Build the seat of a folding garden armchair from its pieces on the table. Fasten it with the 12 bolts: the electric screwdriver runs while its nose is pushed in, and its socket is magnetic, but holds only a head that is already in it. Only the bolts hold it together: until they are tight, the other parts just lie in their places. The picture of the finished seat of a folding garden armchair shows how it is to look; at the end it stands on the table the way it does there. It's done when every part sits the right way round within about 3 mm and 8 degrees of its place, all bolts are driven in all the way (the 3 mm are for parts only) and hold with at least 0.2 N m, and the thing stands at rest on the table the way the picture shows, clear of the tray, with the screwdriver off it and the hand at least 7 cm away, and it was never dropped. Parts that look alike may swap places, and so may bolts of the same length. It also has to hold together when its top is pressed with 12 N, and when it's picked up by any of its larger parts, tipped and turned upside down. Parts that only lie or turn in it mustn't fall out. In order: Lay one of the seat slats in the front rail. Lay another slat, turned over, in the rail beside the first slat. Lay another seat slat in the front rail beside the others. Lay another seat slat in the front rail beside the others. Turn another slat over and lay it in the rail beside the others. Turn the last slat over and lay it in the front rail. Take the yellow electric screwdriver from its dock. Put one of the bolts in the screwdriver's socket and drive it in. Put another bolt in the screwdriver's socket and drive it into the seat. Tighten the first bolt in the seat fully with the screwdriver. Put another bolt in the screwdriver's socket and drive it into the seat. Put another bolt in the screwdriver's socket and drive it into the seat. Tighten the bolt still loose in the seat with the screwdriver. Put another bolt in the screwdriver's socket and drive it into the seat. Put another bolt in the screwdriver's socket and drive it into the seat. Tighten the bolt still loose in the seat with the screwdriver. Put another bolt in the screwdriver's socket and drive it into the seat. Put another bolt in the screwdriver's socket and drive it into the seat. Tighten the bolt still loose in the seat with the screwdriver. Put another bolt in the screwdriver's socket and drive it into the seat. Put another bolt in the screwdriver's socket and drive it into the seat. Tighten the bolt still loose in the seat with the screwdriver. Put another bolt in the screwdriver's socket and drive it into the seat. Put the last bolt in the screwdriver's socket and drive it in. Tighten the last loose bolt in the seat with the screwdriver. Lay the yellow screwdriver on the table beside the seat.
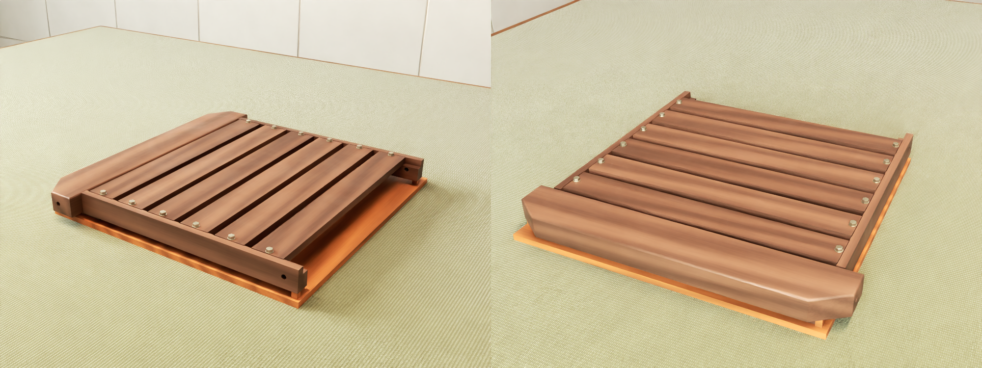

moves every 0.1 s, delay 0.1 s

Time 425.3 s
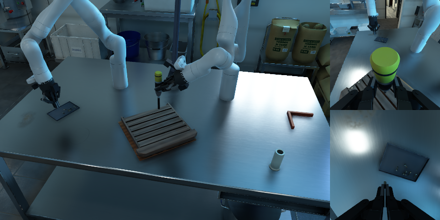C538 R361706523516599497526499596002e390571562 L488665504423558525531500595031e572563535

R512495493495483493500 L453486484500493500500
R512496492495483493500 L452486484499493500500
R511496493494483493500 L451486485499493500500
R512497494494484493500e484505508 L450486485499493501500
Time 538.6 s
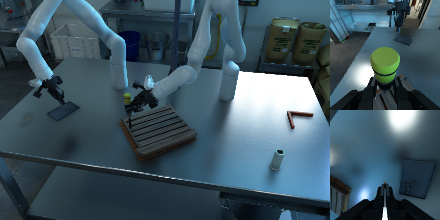C538 R371703521534594494421531553002e376574573 L458688493419558505506500600031e556577520

R515498490492486492500 L502506502
R515498492491486492500 L502508502
R513498492491486492500 L502508501
R515498492491486492500
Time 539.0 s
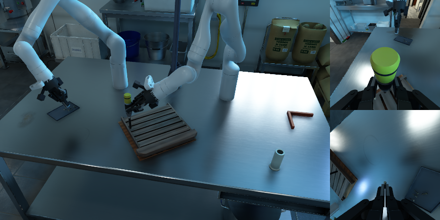C538 R377702517546589492417546531002e369578574 L459688494418558504506501600031e556577519

R514498491490487492500
R513498491489487492500
R513499492489487492500 L501507501
R514499492489487493500
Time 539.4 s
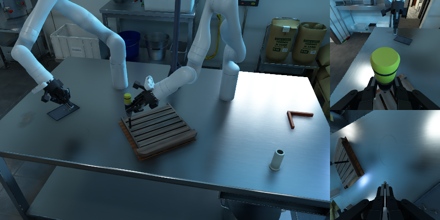C538 R383701513557581490419558507002e362584575 L459689494418558504506501600031e556577519

R513499491489488493500
R514499491488488493500
R514498492487488493500
R514498491487489493500 L501505500
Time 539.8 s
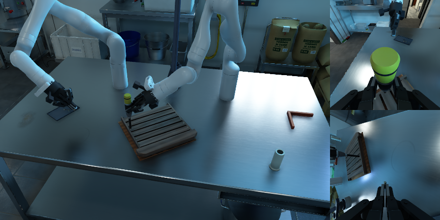C538 R389700510567574488426564482002e355590576 L459689494418558504506501600031e556577519

R513499491487489493500
R513499491487489493500 L501506500
R514499491486490493500
R514498491486491493500
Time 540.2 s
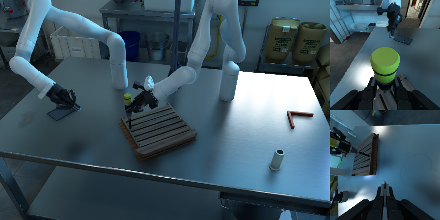C538 R395699506576564487437565457002e348599576 L458689494418558504506501600031e556577519

R515499491486491493500
R514499490485491493500
R514500491485491493500
R514499491485492493500
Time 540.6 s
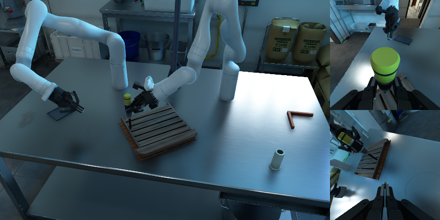C538 R401699502583553485451559436002e341610576 L458689494418558504506500600031e556577519

R515498491485493493500
R514498491484493494500
R515499491484493494500
R517499490484494494500
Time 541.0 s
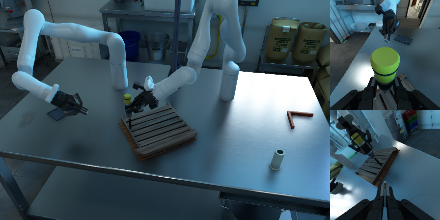C538 R407698498590542484464547419002e336621575 L458689494418558504506501600031e556577519

R518499490484495493500
R517498489483495493500
R517499490483496494500 L500503500
R518500492483496494500 L499500500
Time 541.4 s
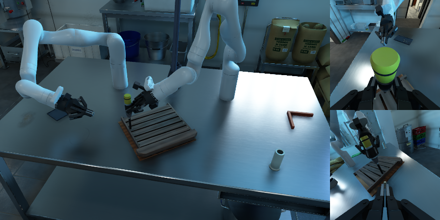C538 R415697494594529483475528407002e332634574 L458689494418558504506500600031e556577519

R520501494483497494500 L499499500
R520502495483497494500 L499500501
R521501495486498495500
R521501495489499496500 L499500500
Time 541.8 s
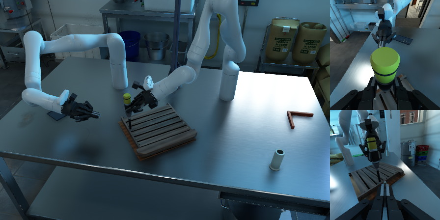C538 R423698491597517482481506402002e330649573 L458688493419559504506500600031e556577520

R520501495494499497500
R518502496498500499500
R514501497
R509500499
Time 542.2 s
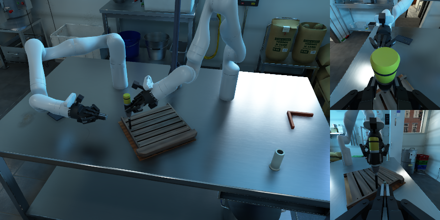C538 R431698489598512482482499402002e330653570 L458688493419559505506500600031e556577520

R504500500
hold
hold
hold
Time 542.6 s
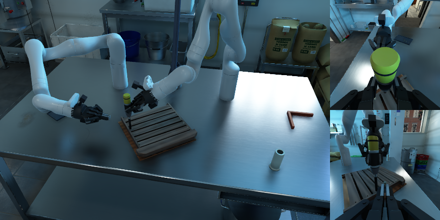C538 R433698489598512482482499402002e331653570 L458688493419559505506500600031e556577520

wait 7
L500499500
L499498500
L499496500
L499495500
L500494500
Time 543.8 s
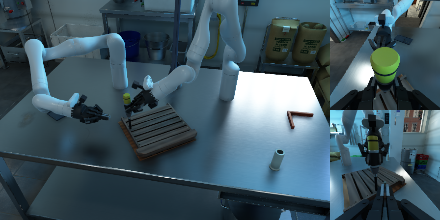C538 R433698489598512482482499402002e331653570 L458688493419559505506500600031e556577520

hold
hold
L500501500
hold
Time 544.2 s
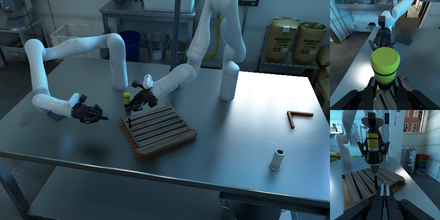C538 R433698489598512482482499402002e331653570 L458687493419559504506500600031e556576521

hold
hold
hold
hold
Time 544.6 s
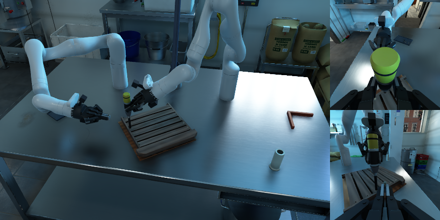C538 R433698489598512482482499402002e331653570 L458687494419559505506500600031e556576521

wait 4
L500498500
L500496500
L500493501
L500492501
L500488501
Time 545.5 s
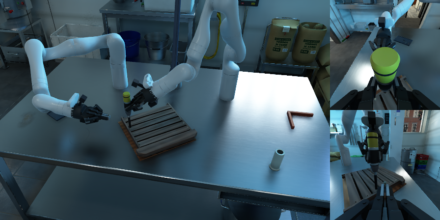C538 R433698489598512482482499402002e331653570 L458685494419559504506500600031e557575522

L499483500
L497474499
L494469499500501500500
L484463496500502500500e496490520
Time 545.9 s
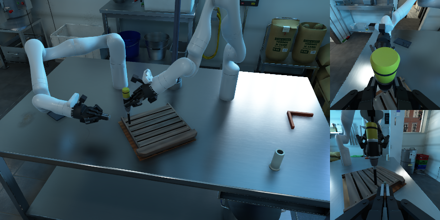C538 R433698489598512482482499402002e331653570 L457677494419559505506500600031e559571527

L475462493500502500500
L468461493500502500500
L466462493
L467468494500501501500
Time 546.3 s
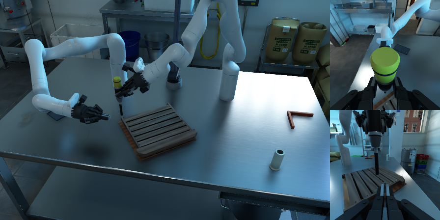C538 R433698489598512482482499402002e331653570 L446662491419559507509500600031e554570533

L470479494500501501500
L480496495
L491508497
L498511498
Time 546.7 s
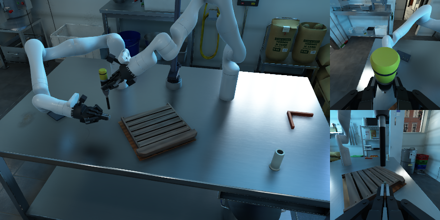C538 R433698489598512482482499402002e331653570 L436656489420559508510500599031e549573532

L500508498
hold
hold
hold
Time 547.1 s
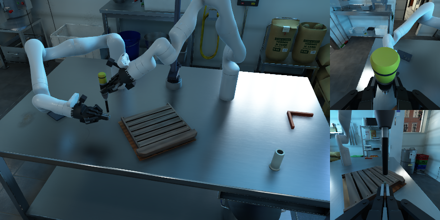C538 R433698489598512482482499402002e331653570 L435659489419558508510500600031e549573531

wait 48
L500500500
L501502500
L501506500
L501507499
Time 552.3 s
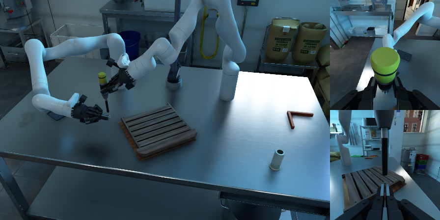C538 R433698489598512482482499402002e331653570 L436659489419558508510500600031e549574530

L501507499
L502505499
L502505500
L501503499
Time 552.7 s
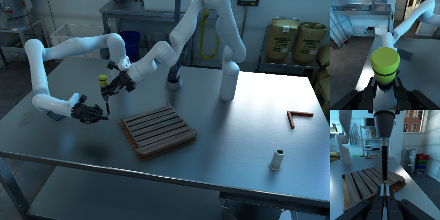C538 R433698489598512482482499402002e331653570 L436662489419558508510500600031e549574529

L500502499
L500502500
L501502501
L500502502
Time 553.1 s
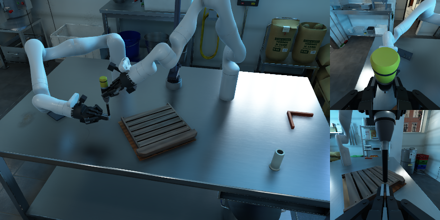C538 R433698489598512482482499402002e331653570 L436663488419558508510500600031e549575529

L499502502
L497502502
hold
L499501501
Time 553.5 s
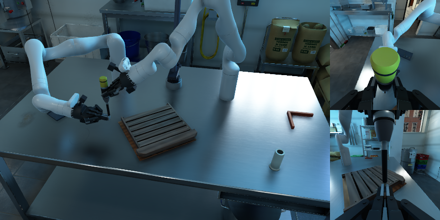C538 R433699489597513482482499402002e331653570 L436664489419558507510501600031e548575529

hold
R500498499
hold
hold
hold
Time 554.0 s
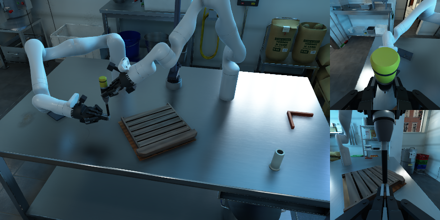C538 R433698489598513482482499402002e331653570 L436663489419558507510501600031e548575529

L499502501501501500500
hold
hold
hold
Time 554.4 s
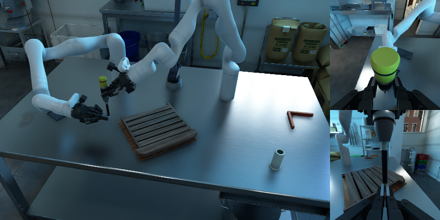C538 R433698489598513482482499402002e331653570 L435664489419559508510501599031e548575529

L501503501
L501505501
L501507500
L501508500
L501508500
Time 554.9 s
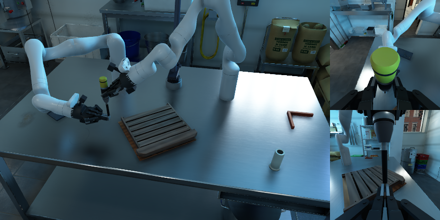C538 R433699489597513482482499402002e331653570 L436664489419558508510501599031e548575528

L502508500
hold
hold
L500503500
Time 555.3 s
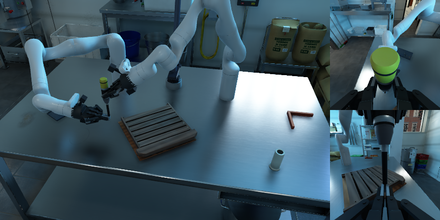C538 R433699489597513482482499402002e331653570 L436665489419558508510501599031e548575527

L500499499
L500498500
hold
L499501500
